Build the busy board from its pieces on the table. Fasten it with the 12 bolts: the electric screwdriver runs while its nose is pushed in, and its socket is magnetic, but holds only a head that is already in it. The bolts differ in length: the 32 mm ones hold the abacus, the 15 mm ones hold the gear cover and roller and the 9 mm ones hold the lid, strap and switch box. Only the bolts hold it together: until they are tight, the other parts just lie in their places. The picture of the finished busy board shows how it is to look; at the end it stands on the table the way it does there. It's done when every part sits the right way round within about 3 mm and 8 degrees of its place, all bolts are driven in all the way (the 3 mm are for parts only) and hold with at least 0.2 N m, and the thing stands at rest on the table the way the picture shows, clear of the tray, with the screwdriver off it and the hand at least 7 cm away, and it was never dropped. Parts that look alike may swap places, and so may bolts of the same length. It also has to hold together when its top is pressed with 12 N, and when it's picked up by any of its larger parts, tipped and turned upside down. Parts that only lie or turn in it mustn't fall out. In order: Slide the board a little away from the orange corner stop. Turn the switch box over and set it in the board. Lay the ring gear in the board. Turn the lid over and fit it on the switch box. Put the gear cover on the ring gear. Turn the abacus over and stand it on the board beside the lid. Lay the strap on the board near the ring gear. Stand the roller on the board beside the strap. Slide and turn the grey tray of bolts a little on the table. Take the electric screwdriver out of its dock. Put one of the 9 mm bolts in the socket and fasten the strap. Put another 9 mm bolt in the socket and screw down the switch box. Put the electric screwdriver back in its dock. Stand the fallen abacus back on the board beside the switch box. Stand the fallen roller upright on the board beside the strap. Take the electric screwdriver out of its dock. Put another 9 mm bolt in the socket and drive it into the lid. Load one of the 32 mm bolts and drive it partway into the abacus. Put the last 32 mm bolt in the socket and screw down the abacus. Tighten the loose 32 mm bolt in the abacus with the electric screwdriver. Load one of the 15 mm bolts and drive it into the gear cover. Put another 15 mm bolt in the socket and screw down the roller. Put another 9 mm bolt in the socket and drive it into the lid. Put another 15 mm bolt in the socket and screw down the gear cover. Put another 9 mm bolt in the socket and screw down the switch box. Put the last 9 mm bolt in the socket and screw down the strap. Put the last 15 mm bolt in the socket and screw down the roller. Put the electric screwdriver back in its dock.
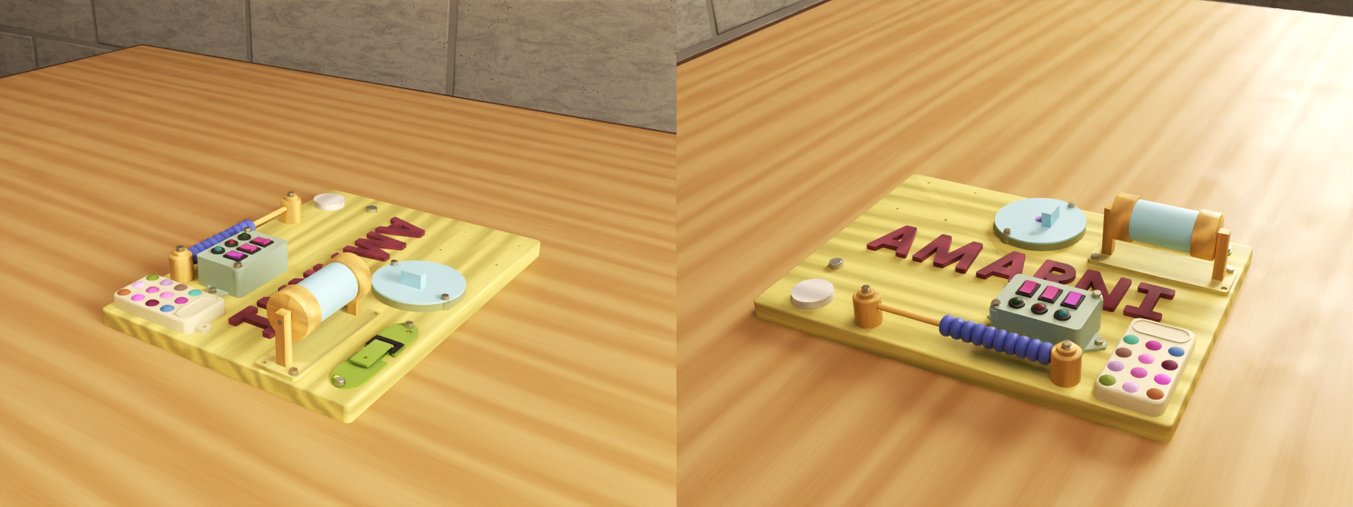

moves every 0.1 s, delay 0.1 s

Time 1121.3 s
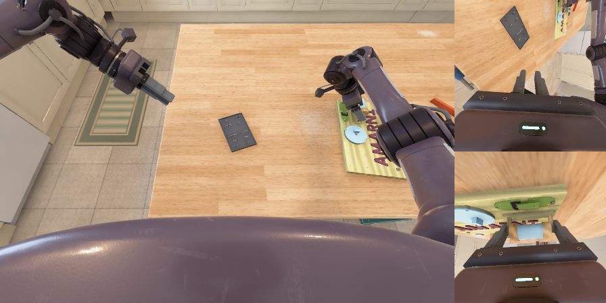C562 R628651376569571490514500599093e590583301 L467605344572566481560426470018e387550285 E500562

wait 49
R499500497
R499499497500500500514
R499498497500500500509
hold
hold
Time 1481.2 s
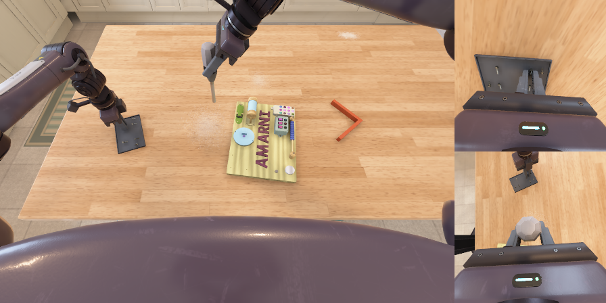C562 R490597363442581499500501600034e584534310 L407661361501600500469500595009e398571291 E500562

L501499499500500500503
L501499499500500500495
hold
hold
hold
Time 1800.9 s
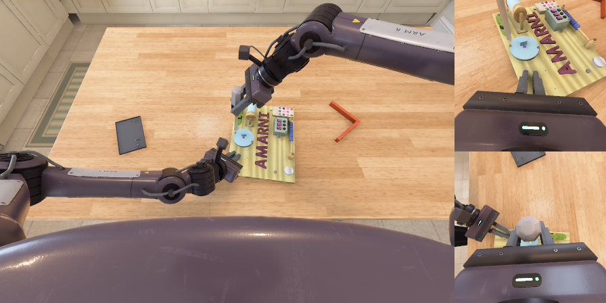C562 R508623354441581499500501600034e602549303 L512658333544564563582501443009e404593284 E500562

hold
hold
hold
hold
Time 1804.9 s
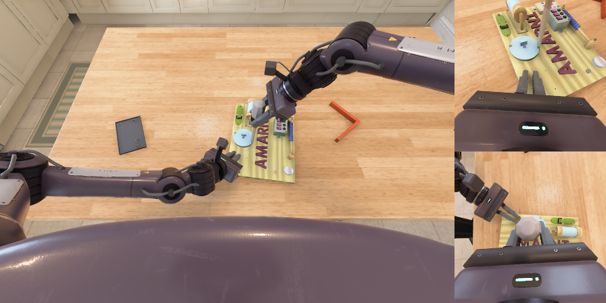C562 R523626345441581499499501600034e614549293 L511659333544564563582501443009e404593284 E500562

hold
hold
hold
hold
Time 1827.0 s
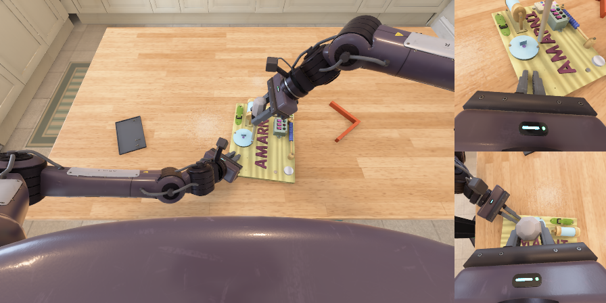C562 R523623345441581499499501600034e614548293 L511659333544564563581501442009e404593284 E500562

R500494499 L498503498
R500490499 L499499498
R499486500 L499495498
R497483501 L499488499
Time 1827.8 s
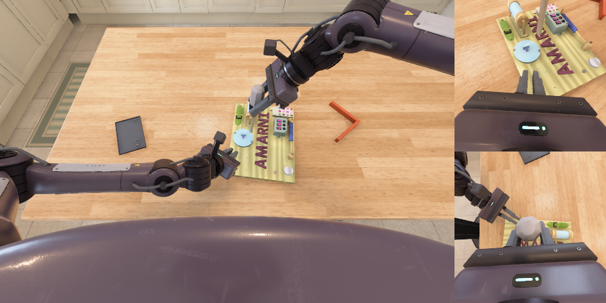C562 R520614347441581499499501600034e613545294 L508652333542567561581503441009e400590284 E500562

R477488513 L459499504494506511500
R476489512 L454503505493507512500
R476488512 L452505505492507512500
R476487512501501500500e477492515 L451505504492507512500
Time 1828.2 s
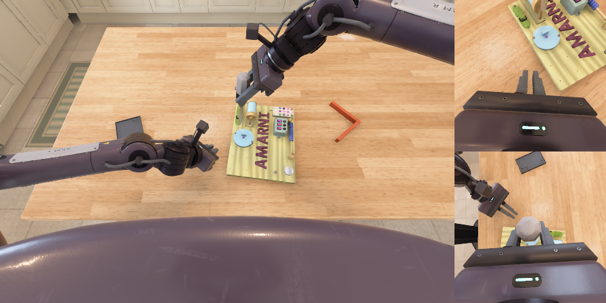C562 R510609352441581499499501600034e606543300 L490652335536578551574509433009e391581279 E500562

R476487512 L451504504492508512500
R476487512 L452503504492508512500
R477487514 L452503504492508512500
R478488513500500500500 L452503505491508511500
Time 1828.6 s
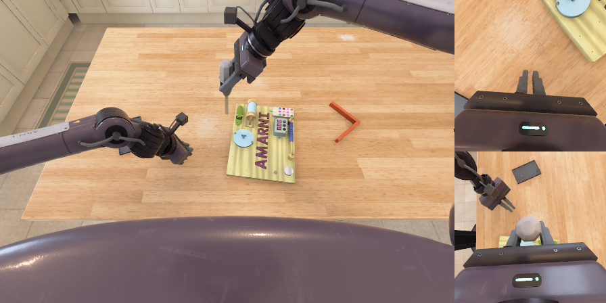C562 R499604359441581500500500600034e596541306 L469654337526589537564513424009e386572276 E500562

R479489511 L452503505491508511500
R484491508 L453504505491509510500
R490493505 L453504504490509510500
R496495502 L453503504490509510500
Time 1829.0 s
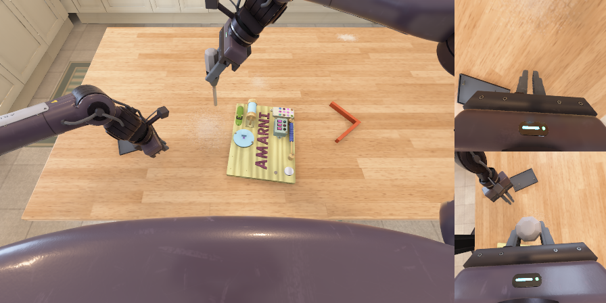C562 R491601363441581499500501600034e586538310 L448656339516596522551511415009e384567275 E500562

R500497500 L453503504491509509500
L454503504491508509500
L458502504491508508500
L468501504493506506500
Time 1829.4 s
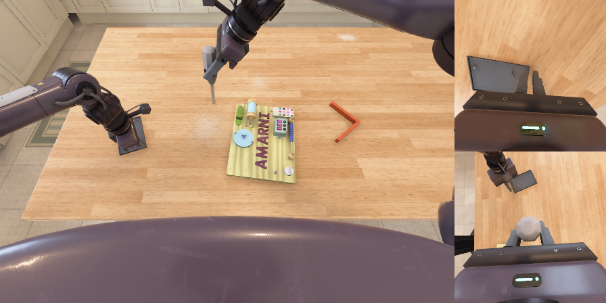C562 R490600364441581500500501600034e584538311 L427658341504600506538504408009e384565277 E500562

L478501501496504504500
L488500500498502503500
L496499499499501501500
L500499499
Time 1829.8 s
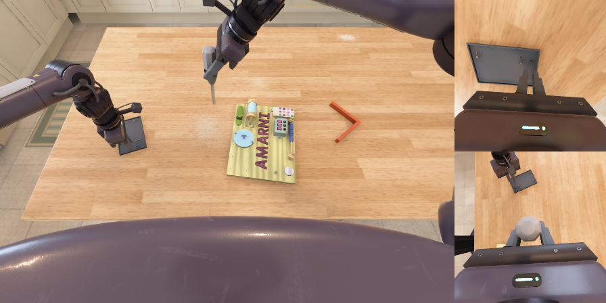C562 R490600364441581499500501600034e585538310 L418659342500600500533500406009e386564280 E500562

hold
hold
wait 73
L501499499501500499500
L501500500501500497500
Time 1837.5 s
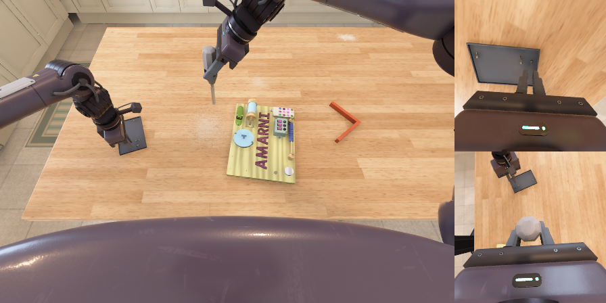C562 R490600364441581499500501600034e584538310 L418659342500600500533500406009e386564280 E500562

L502502501502500493500
L504504502504500489500
L504504502505499488500
L504502502505500488500
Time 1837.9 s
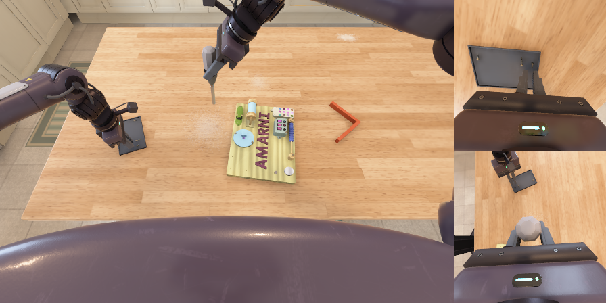C562 R490600364441581499500501600034e584538310 L419660343510599503533499406009e384565276 E500562

L504502502504500490500
L503503501503500494500
L502503499502500497500
L501502499
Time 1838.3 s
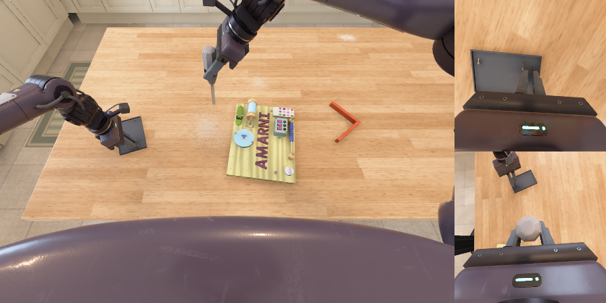C562 R490600364441581499500501600034e585538311 L420662344524597509533500406009e382565272 E500562

hold
L501500499
L501500498
L502500496
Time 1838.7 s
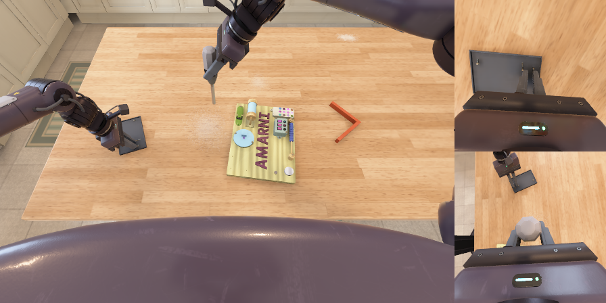C562 R490600364441581499500501600034e585538311 L420663344525596509533501406009e382565272 E500562

L502500496
L502499497
L501499497499500503500
L501500498497500507500
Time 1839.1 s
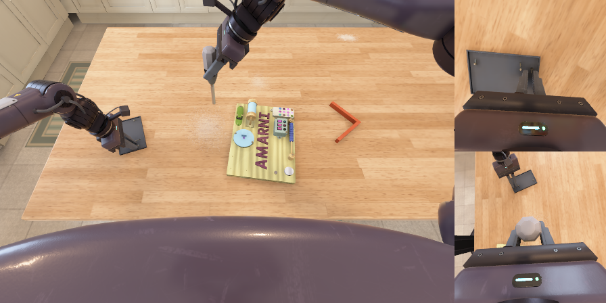C562 R490600364441581499500501600034e585538311 L421663343525596509533501406009e382565271 E500562

L501501498496500510500e509500519
Re496498501 L501501499496500511500
L501501499495500512500
L501502499495500512503
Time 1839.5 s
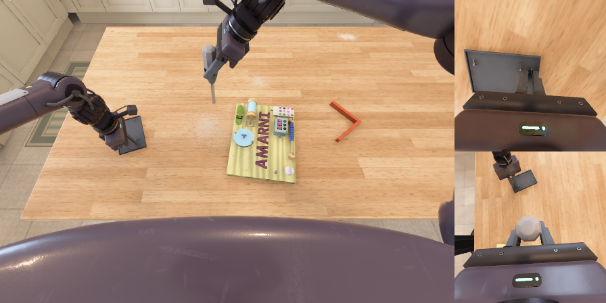C562 R490600364441581499500501600034e584538310 L421663343512599505533500406009e384564277 E500562

L501501499497500509503
L501501499499500504503
L501501498500500501503
L501501498500500500503
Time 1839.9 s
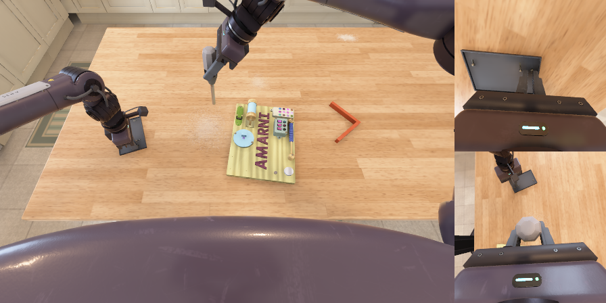C562 R490601364441581499500501600034e584538310 L420664343499600500533500406009e388565283 E500562

L502501498500500499495
hold
L502501498500500500500
hold
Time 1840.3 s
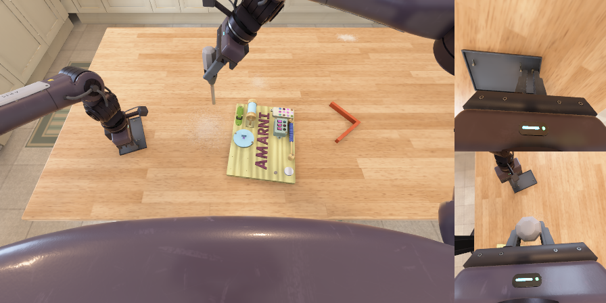C562 R490601364441581499500501600034e584538311 L420664343499600500533500406012e388565283 E500562

hold
hold
hold
hold
L501501499
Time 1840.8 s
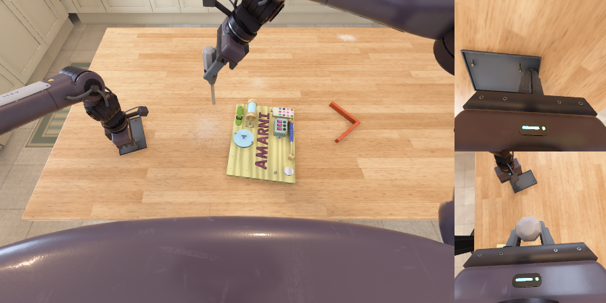C562 R490601364441581500500501600034e584538311 L421664343499600500533500406004e388565283 E500562

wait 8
L502501499
hold
L503500500
L504500500
L504501500500500500495
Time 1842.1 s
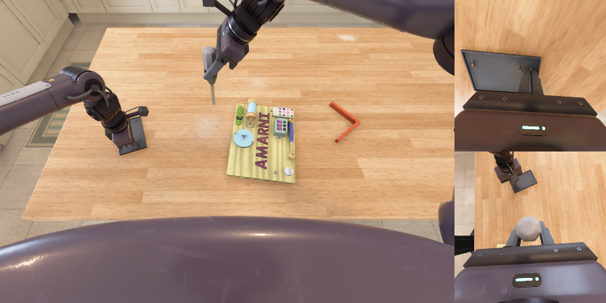C562 R490601364441581499500501600034e584538311 L421664343499600500533500406004e388565283 E500562

hold
hold
L502501499
hold
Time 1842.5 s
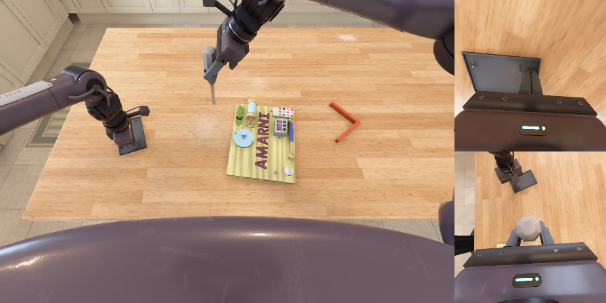C562 R490601364441581500500501600034e584538311 L421664344499600500533500406002e389566284 E500562

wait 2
L501500499
L501499498
L501495498
L501490498
L504486500502499499500
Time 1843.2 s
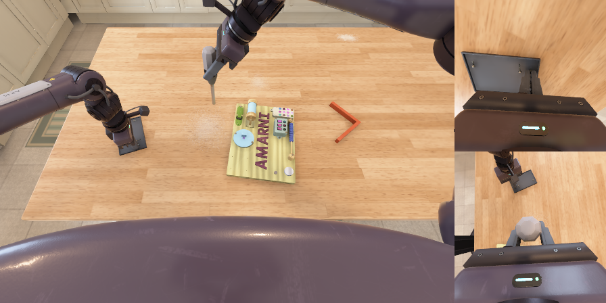C562 R490601364441581499500501600034e584538310 L422663343499600500533500406002e389565283 E500562

L508484502504498497500
L517485505508496495500
L527488507513493491500
L536492509518490487500
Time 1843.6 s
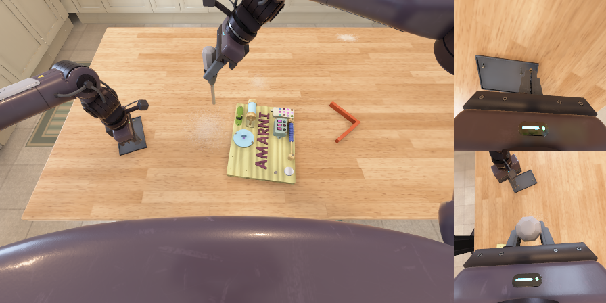C562 R490600364441581499500501600034e584538310 L427657345505599509538507408002e386564280 E500562

L544493512522489484500
L547493513524488481500
L547492513523488479500
L547492513523489478500
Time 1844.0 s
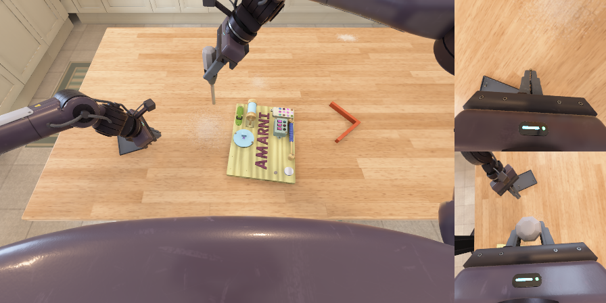C562 R490600364441581499500501600034e584538311 L445654351524588542557522421002e381566270 E500562

L547492512522490478500
L547491511522491477500
L546490511522492476500
L545491510521493475500
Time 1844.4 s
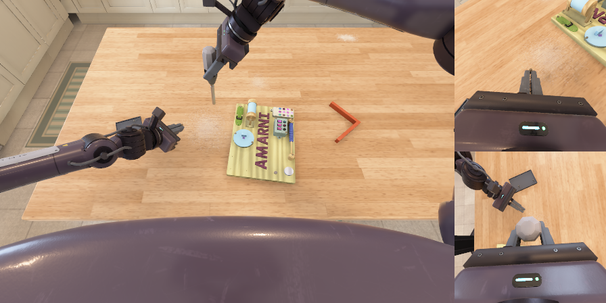C562 R490601364441581499500501600034e584538311 L466651357541558570575522438002e382573266 E500562

L545491509520494475500
L543491508519496476500
L539491506518497478500e538544511
L530492503514498482500
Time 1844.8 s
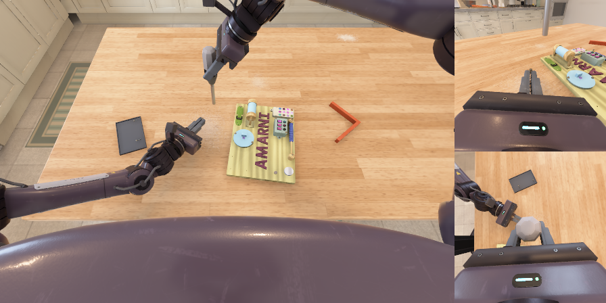C562 R490600364441581500500501600034e584538311 L484646361550519585585508448002e393592269 E500562

L521494501510499488500
L511496500506499493500
hold
L501499499
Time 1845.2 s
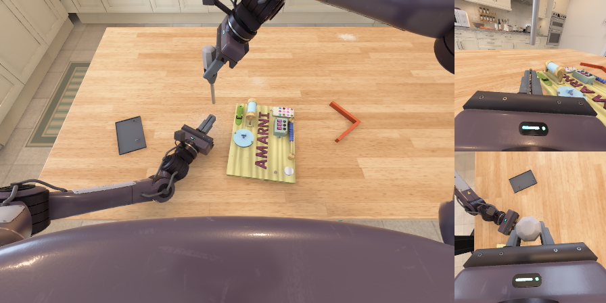C562 R490600364441581499500501600034e584537311 L491644362550500587587501450002e403602271 E500562

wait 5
L500499499500500500509
hold
L501499500
L503499501
L503499503
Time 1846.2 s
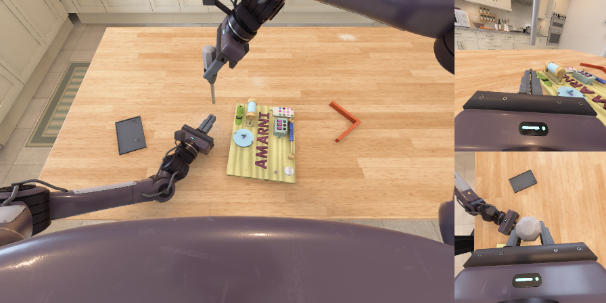C562 R490600364441581499500501600034e584537311 L491644362550500587587501450002e404602271 E500562

L503499504500500501509
L504498504
L503498503500500500509
L502499502
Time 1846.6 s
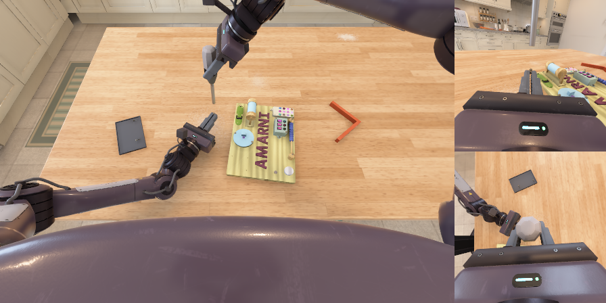C562 R490600364441581499500501600034e584537311 L493644364549500587587501451002e405602272 E500562

hold
hold
hold
hold
hold
L501499499
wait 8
R501501499
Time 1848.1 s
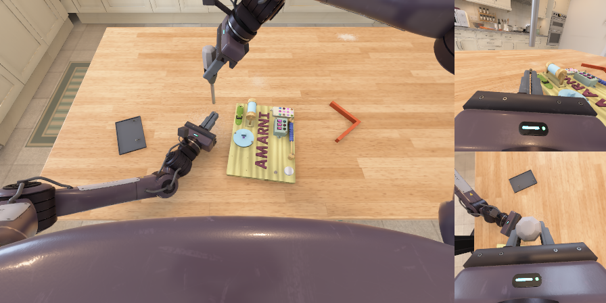C562 R490600364441581499500501600034e584537311 L493644365550500587587501450003e406603273 E500562

R501505499
R501509498
R501511497
R501511497
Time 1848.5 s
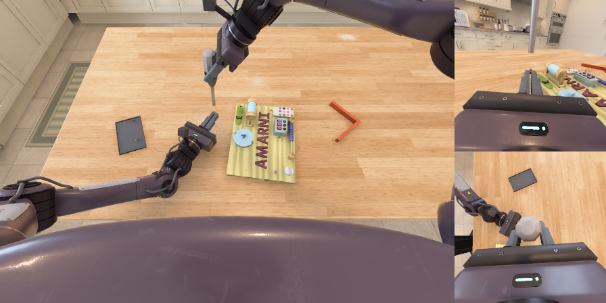C562 R490603364441581500500501600034e584539311 L493644365550500587587501450003e406603273 E500562

R501510498
R501506498
R500503498
R500501498
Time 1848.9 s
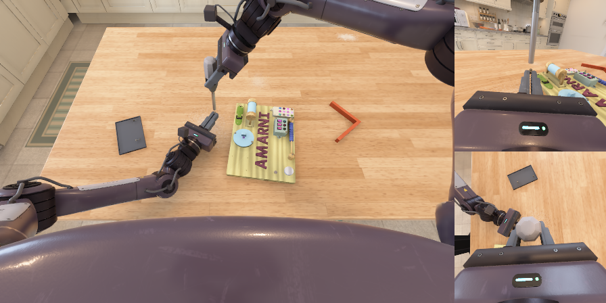C562 R490608364441581500500501600034e584541311 L493644365550500587587501450003e405603273 E500562

hold
L500498499
R501498499
hold
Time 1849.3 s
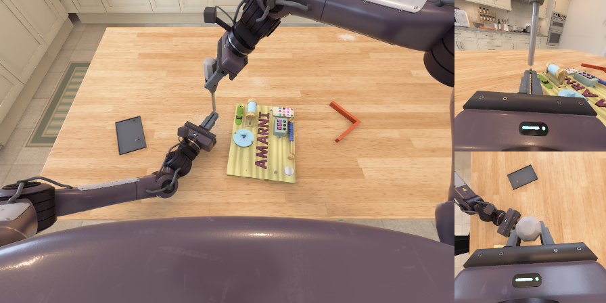C562 R490608364441581500500501600034e584542311 L493644365549500587587501451003e405603273 E500562

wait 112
R501500497
R500502496
R500502496
R501501497
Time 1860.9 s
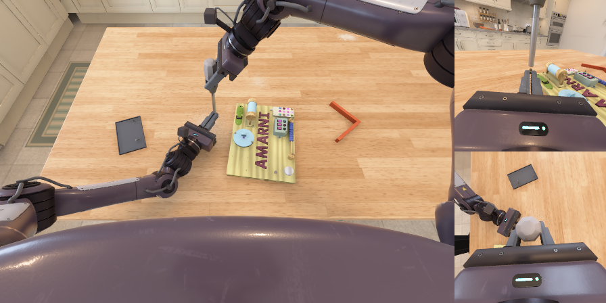C562 R490609363441581500500501600034e585542311 L493643365550500587587501450003e405603273 E500562

R501501498
R501502499
R501502499
R501502498
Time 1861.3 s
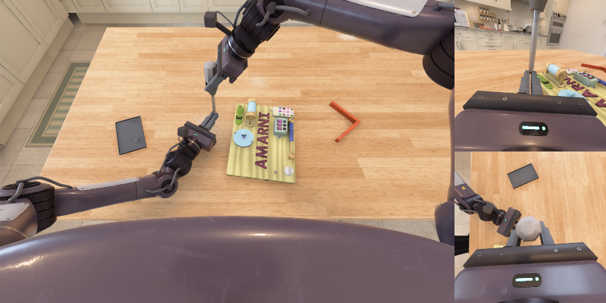C562 R490610363441581499500501600034e585543311 L493644365549500587587501451003e405603273 E500562

R501502498
R501502498 L501498499501500500509
R501499499
R501496499
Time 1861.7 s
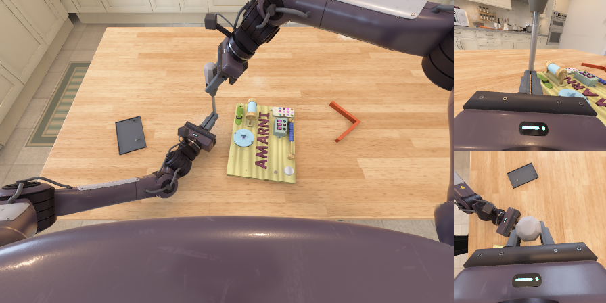C562 R490611363441581500500500600034e585543311 L493644365550501587587501450003e405603273 E500562

R501495500
R501496500
R501498500
R501500499
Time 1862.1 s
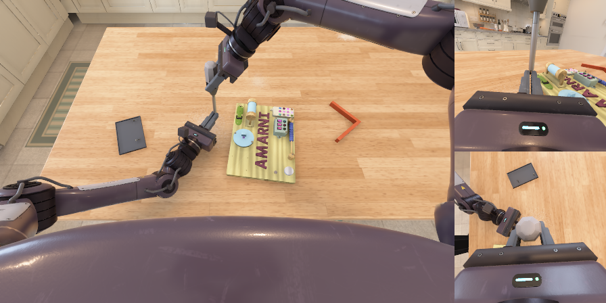C562 R491610363441581499500501600034e585543311 L493643365550500587587501450003e406603273 E500562

R501502499
R501505498 L500499499
R500506498
R501507497e496501501
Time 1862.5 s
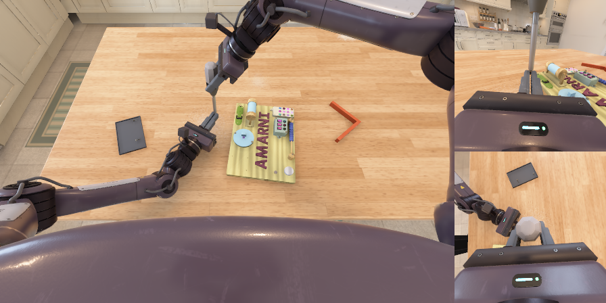C562 R491611363441581500500500600034e585544311 L493644365550501587587501450003e405603273 E500562

R501507497 Le501500502
R501506497e497502501
R501504497 Le499504502
R501497498
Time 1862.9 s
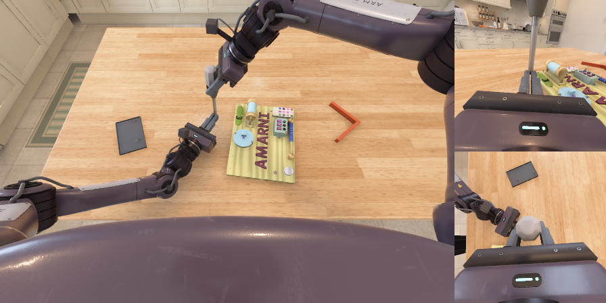C562 R491614363441581500500500600034e585545311 L493646365550501587587502450003e406603273 E500562

R501498497
R501495499e496494501
R501499498500500500500e497501501 L500499499500500500500
hold
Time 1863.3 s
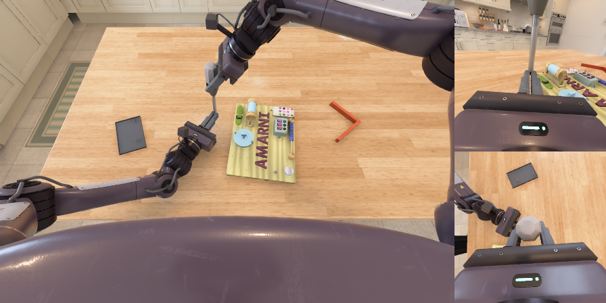C562 R491611363441580500500500600034e585543311 L493644365550500587587501450003e406603273 E500562

hold
hold
hold
hold
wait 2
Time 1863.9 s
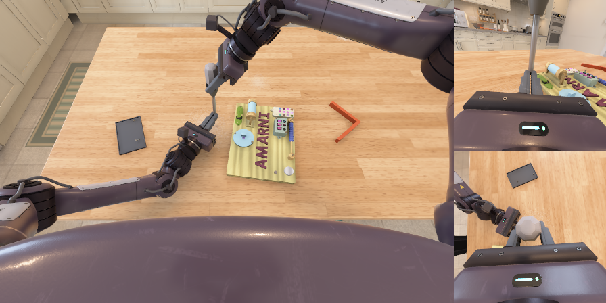C562 R491612363440580500500500600034e586544311 L493644365550500587587501450003e406603273 E500562

hold
L501499499500500500515
L501499499500500500513
hold
L500498499
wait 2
